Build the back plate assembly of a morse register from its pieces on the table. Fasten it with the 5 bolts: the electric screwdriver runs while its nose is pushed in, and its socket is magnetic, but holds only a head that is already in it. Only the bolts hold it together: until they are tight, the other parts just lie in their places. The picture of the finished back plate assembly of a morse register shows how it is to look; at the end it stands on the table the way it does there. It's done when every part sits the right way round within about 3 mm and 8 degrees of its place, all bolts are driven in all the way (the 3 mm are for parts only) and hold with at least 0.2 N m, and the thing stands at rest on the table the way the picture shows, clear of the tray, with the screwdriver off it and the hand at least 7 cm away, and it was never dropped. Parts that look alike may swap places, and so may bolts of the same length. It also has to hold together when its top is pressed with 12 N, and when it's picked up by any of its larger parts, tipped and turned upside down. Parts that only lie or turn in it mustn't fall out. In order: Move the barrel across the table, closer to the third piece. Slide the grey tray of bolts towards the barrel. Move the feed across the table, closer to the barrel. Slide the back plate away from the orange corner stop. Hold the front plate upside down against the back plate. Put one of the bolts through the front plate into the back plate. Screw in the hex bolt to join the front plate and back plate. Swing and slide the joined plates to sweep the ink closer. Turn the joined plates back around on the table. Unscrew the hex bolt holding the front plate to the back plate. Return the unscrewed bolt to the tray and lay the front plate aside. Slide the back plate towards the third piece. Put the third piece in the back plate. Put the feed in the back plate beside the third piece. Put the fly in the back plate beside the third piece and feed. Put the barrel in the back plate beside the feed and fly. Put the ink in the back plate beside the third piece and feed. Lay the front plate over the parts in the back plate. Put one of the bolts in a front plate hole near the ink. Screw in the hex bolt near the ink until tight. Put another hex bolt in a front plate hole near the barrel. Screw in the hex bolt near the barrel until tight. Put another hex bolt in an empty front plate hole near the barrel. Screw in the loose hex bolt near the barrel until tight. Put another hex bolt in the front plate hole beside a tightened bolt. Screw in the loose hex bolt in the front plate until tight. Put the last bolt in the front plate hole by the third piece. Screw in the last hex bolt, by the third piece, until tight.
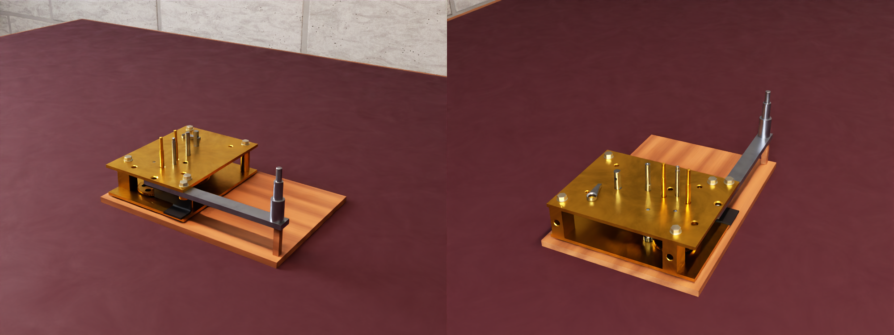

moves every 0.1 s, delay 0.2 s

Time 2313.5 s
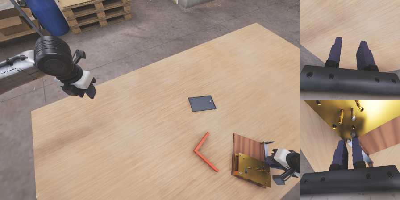C562 R636651251503600504429499570012e648554186 L437596308500600501599500485032e368560267 E502562

hold
hold
hold
hold
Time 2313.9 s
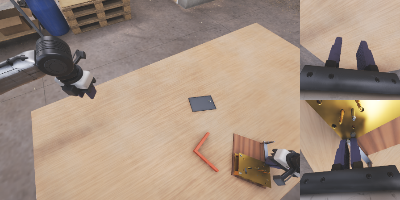C562 R636651251503600504428499570007e648554186 L437596308500600501599500485032e368560267 E502562

hold
hold
hold
hold
